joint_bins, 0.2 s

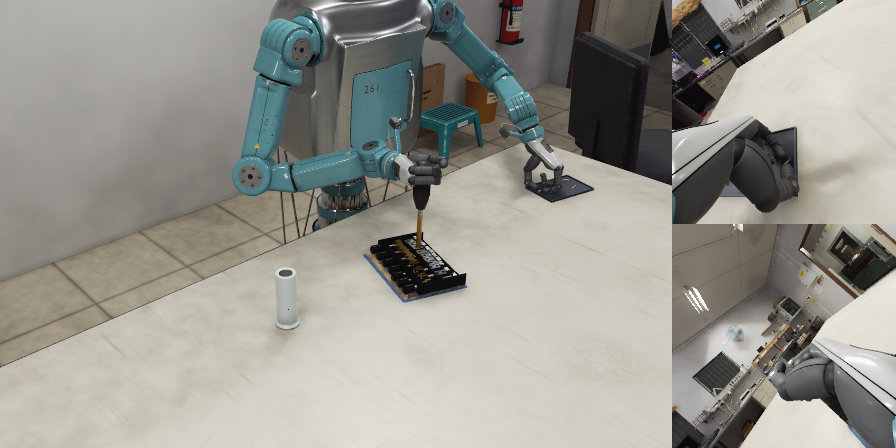R joints 6 24 -34 125 -66 -51 164, 509 -163 210, 86 50 9, 49 -87 6, 0, tips 36 63 103, 19 34 72, 5 33 71. L joints 16 52 -32 120 21 -67 66, 450 273 -1, -1 -19 -98, -96 -26 6, 3, tips 17 -34 106, 18 -60 108, 6 -44 74. Torso joints 261. Base. Camera 1350 -1232 823, -65 58 -48, 67 75 0

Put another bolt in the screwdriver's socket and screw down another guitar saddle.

128 128 128 128 128 128 128 0 128 128 128 128 128 128 128 128 128 128 127 127 126 127 129 127 6 128 128 128 128 128 128 128 128 128 128 128 128 128
